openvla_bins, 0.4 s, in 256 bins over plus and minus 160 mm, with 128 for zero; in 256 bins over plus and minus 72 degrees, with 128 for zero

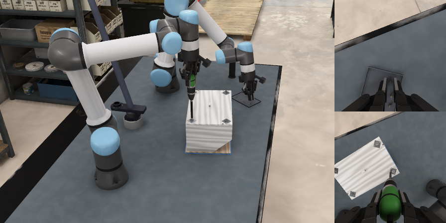R 102 -136 1694, 6 85 52, -60 45 -66, 35. L 457 -84 2152, 19 91 37, -64 40 -65, 12. Camera 1143, -6 -85 -53

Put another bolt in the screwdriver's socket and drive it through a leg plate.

128 129 129 128 128 128 75 129 132 129 128 127 128 36
